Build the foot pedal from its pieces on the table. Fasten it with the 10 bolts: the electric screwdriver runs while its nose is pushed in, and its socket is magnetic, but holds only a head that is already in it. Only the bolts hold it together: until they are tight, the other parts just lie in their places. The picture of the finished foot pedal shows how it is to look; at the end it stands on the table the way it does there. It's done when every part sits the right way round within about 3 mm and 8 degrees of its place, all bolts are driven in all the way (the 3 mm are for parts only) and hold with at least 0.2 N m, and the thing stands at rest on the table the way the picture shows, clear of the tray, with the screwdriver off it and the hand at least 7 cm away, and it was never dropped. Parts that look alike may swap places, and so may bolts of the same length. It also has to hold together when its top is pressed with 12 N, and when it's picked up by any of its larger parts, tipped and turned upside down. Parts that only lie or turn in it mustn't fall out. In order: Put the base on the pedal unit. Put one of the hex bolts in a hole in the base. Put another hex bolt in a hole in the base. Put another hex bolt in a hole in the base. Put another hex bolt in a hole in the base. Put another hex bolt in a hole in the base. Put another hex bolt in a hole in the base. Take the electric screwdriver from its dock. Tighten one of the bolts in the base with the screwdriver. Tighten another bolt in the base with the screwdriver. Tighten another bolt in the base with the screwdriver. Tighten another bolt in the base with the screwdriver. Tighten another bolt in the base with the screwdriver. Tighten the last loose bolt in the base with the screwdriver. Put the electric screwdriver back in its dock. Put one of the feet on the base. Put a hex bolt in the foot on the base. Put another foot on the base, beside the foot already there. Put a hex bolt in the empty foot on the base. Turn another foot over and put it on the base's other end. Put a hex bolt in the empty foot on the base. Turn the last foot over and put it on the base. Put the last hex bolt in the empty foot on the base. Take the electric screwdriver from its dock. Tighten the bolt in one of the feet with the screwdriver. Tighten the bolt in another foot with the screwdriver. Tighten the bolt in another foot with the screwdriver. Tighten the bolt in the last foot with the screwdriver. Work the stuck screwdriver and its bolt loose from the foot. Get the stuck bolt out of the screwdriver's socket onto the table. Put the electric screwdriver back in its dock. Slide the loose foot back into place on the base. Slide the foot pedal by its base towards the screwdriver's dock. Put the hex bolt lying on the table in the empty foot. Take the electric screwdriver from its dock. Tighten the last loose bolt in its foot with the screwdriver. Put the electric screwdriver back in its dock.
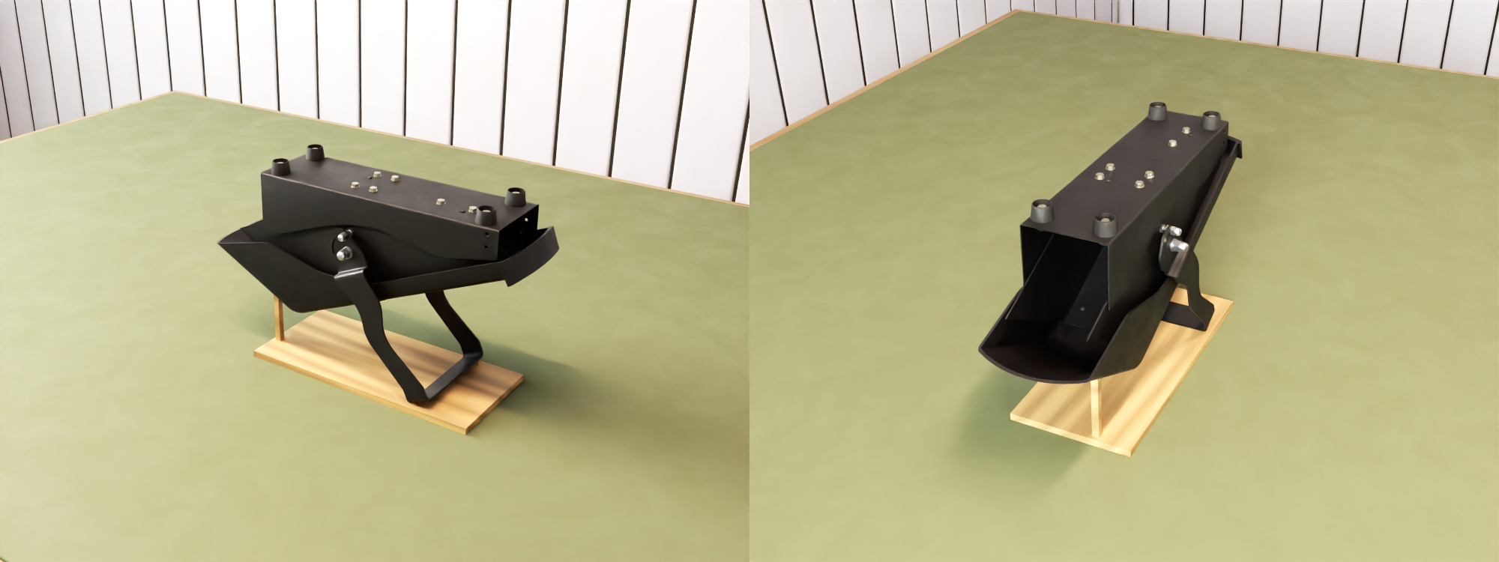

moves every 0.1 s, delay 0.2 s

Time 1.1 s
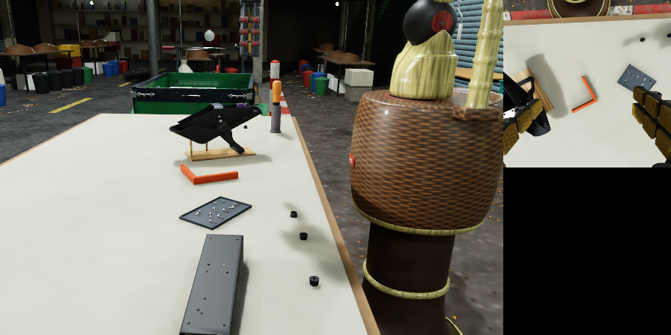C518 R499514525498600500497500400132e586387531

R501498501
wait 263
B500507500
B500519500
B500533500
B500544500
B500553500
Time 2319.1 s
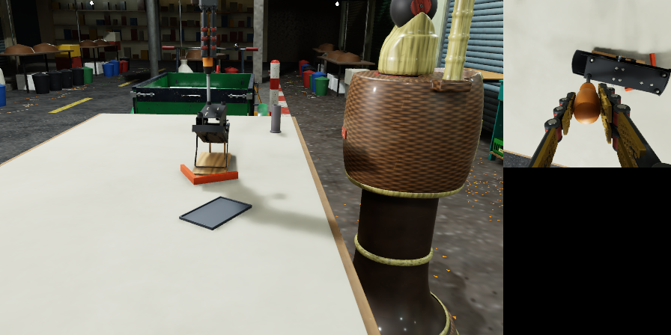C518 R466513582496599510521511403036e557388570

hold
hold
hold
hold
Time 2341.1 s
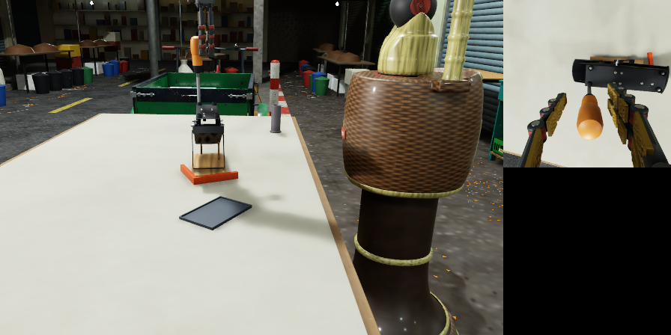C518 R464512581497600509521510403066e556388570

hold
hold
hold
hold
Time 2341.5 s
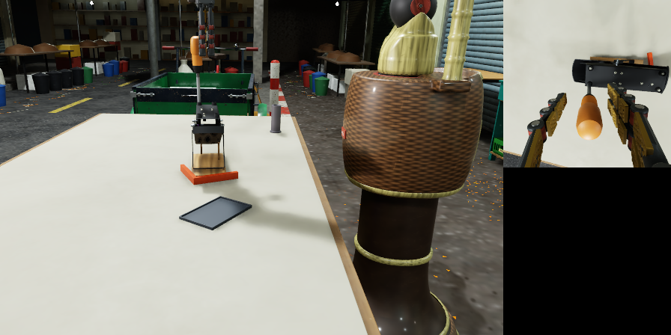C518 R464512581497600509521510403066e556388570

hold
hold
hold
hold
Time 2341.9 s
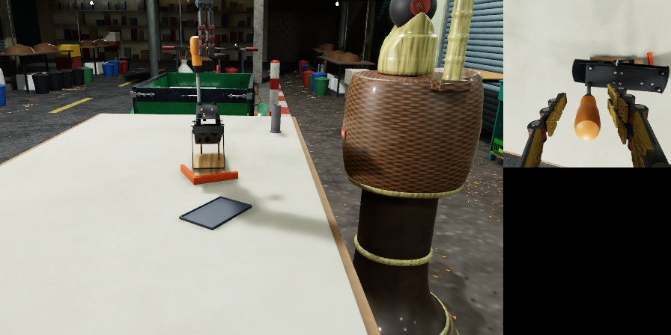C518 R464512581497600509521510403066e556388570

hold
hold
hold
hold
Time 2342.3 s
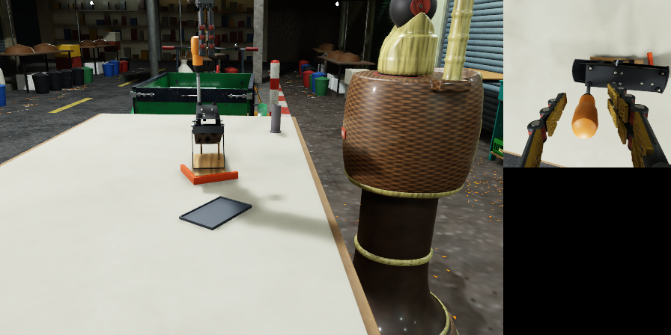C518 R464512581497600509521510403066e556388570

hold
hold
hold
hold
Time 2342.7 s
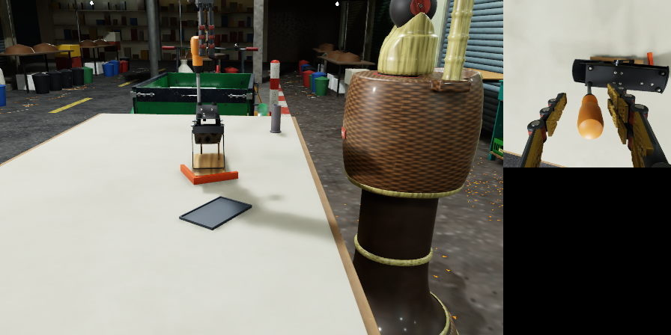C518 R464512581497600509521510403066e556388570

hold
hold
hold
hold
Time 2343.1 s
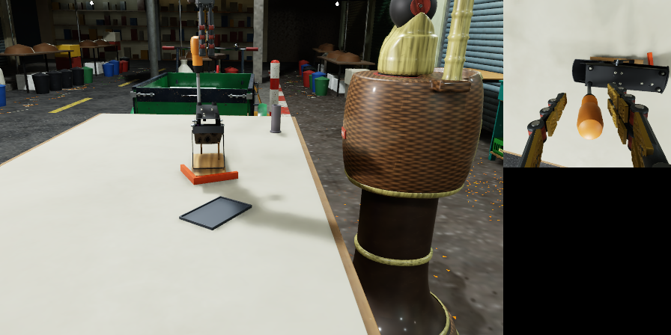C518 R464512581497600509521510403066e556388570

hold
hold
hold
hold
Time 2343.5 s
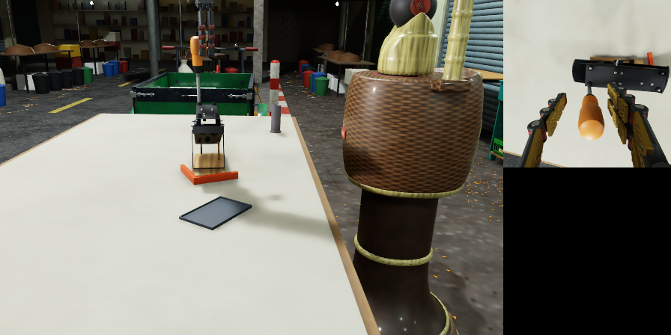C518 R464512581497600509521510403066e556388570

hold
hold
hold
hold
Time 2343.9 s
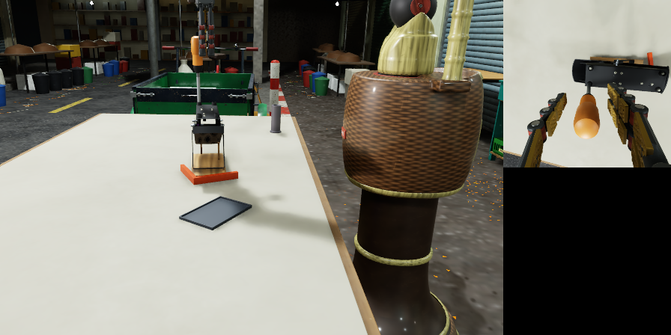C518 R464512581497600509521510403066e556388570

hold
hold
hold
hold
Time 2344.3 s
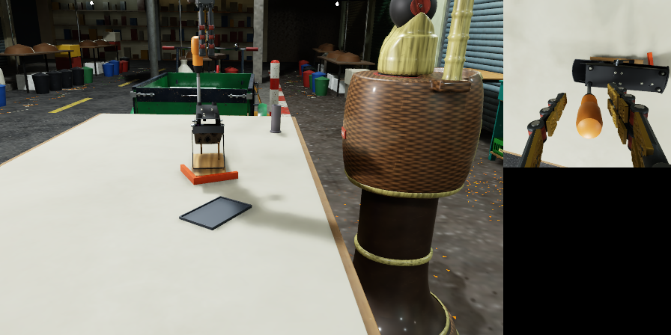C518 R464512581497600509521510403066e556388570

hold
hold
hold
hold
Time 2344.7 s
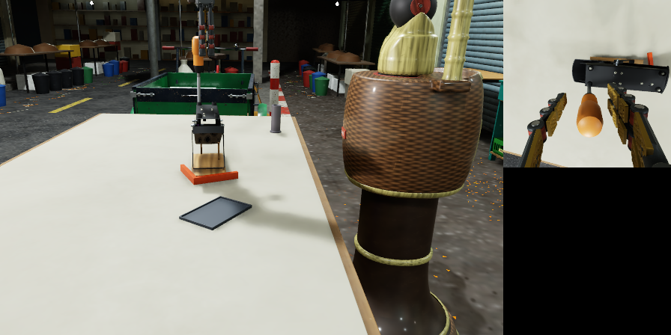C518 R464512581497600509521510403066e556388570

hold
hold
hold
hold
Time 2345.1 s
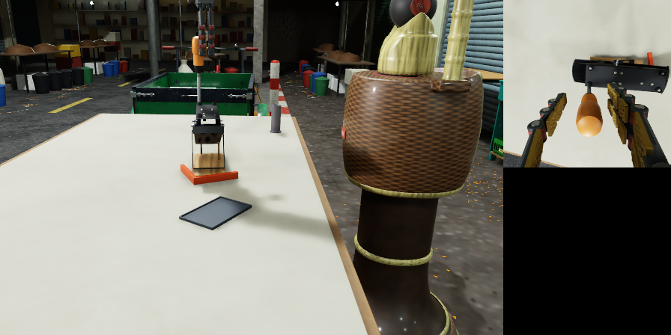C518 R464512581497600509521510403066e556388570

hold
hold
hold
hold
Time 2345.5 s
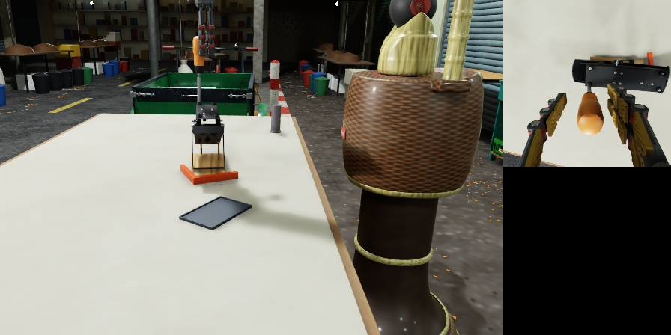C518 R464512581497600509521510403066e556388570

hold
hold
hold
hold
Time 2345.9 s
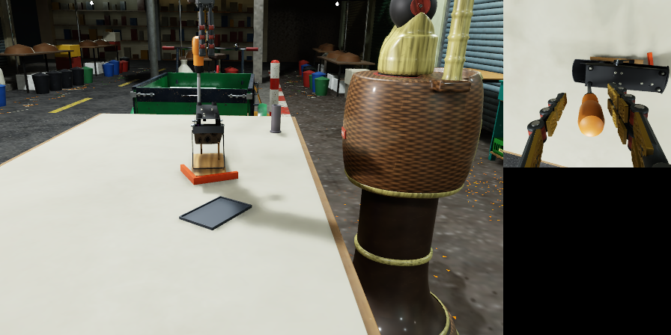C518 R464512581497600509521510403066e556388570

hold
hold
hold
hold
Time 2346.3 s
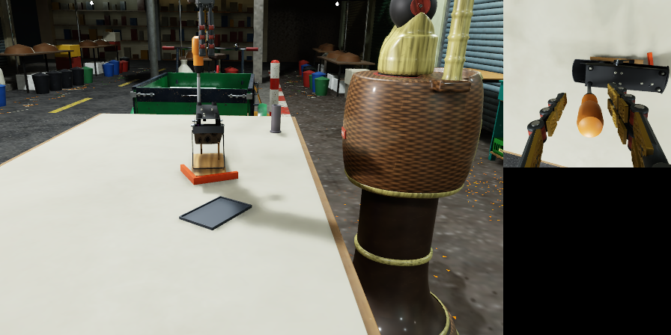C518 R464512581497600509521510403066e556388570

hold
hold
hold
hold
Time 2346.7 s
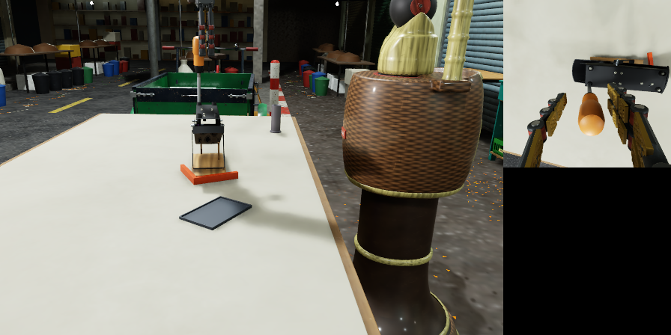C518 R464512581497600509521510403066e556388570

hold
hold
hold
hold
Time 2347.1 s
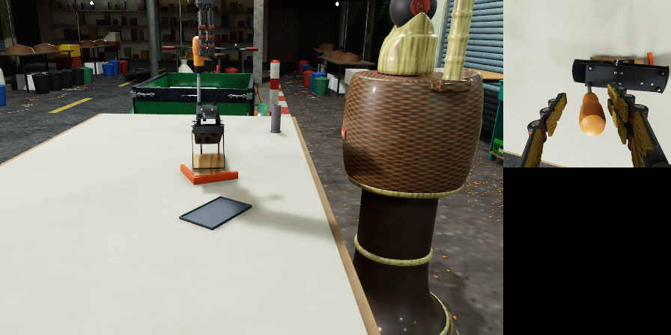C518 R464512581497600509521510403066e556388570

hold
hold
hold
hold
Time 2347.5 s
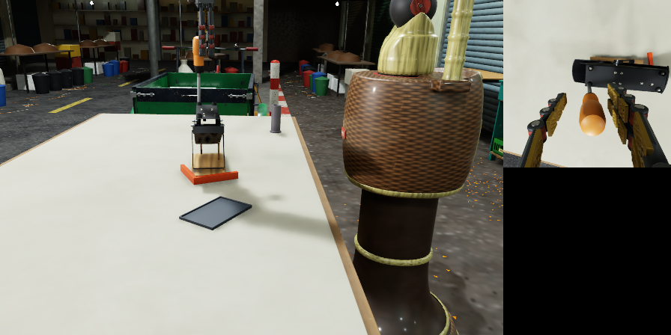C518 R464512581497600509521510403066e556388570

hold
hold
hold
hold
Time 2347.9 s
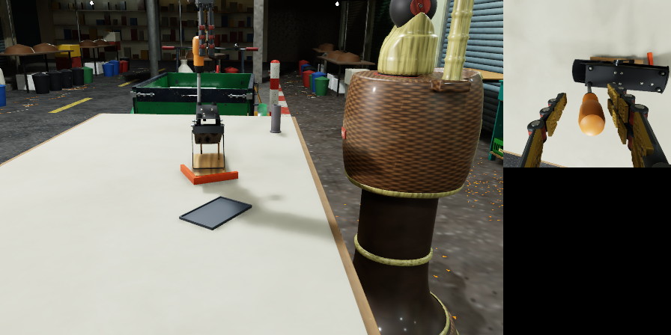C518 R464512581497600509521510403066e556388570

hold
hold
hold
hold
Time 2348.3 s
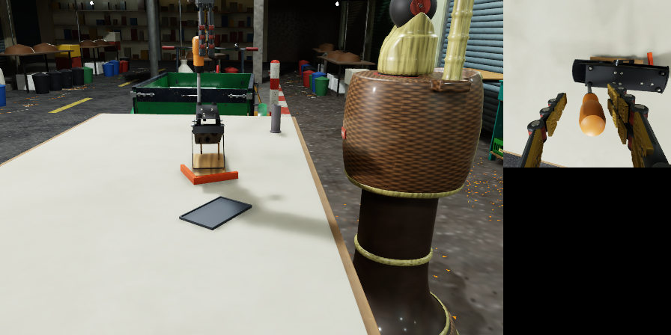C518 R464512581497600509521510403066e556388570

hold
hold
hold
hold
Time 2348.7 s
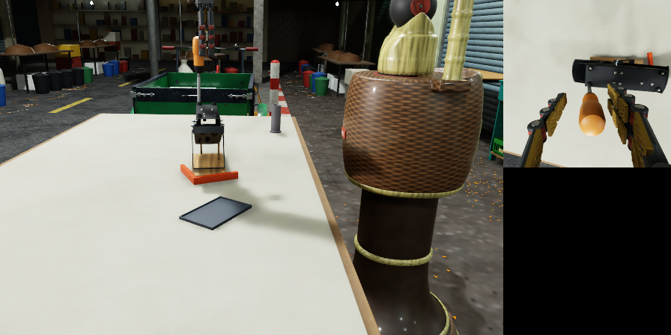C518 R464512581497600509521510403066e556388570

hold
hold
hold
hold
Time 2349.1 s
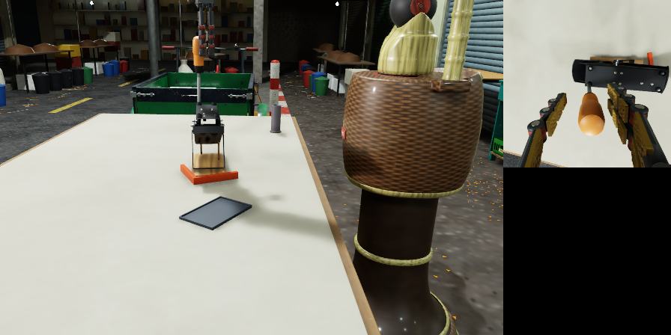C518 R464512581497600509521510403066e556388570

hold
hold
hold
hold
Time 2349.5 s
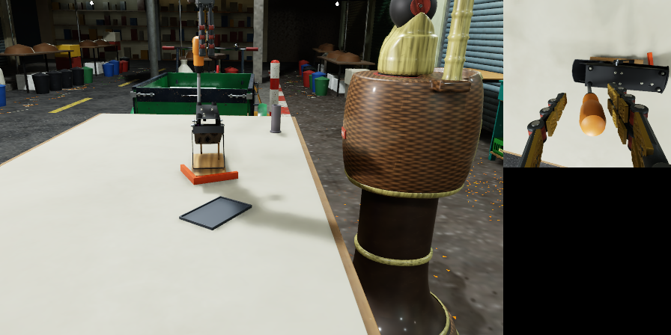C518 R464512581497600509521510403066e556388570

hold
hold
hold
hold
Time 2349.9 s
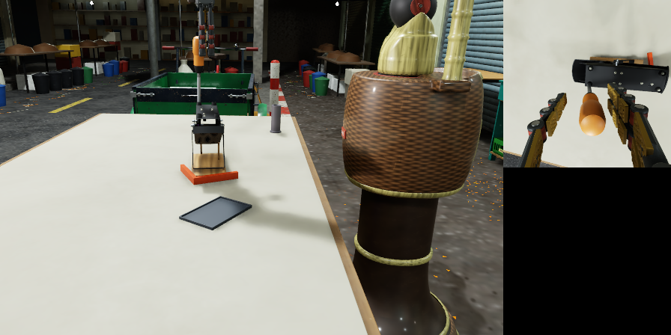C518 R464512581497600509521510403066e556388570

hold
hold
hold
hold
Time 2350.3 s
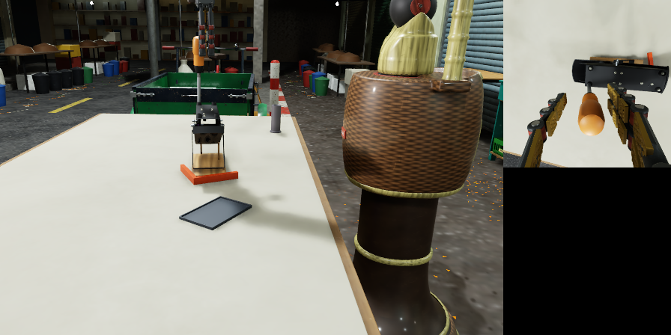C518 R464512581497600509521510403066e556388570

hold
hold
hold
hold
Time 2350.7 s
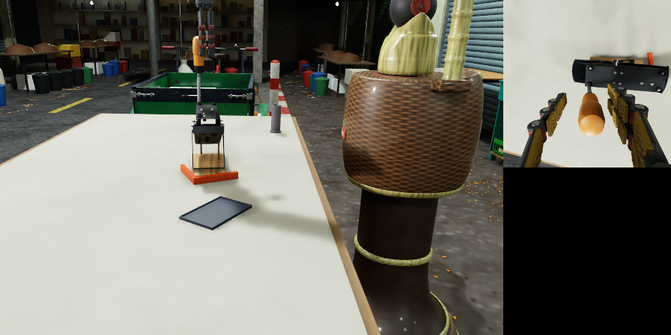C518 R464512581497600509521510403066e556388570

hold
hold
hold
hold
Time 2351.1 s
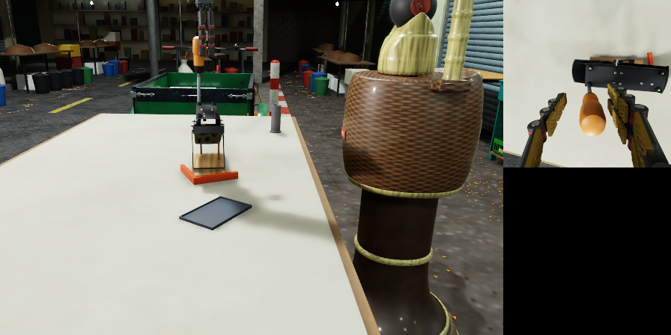C518 R464512581497600509521510403066e556388570

hold
hold
hold
hold
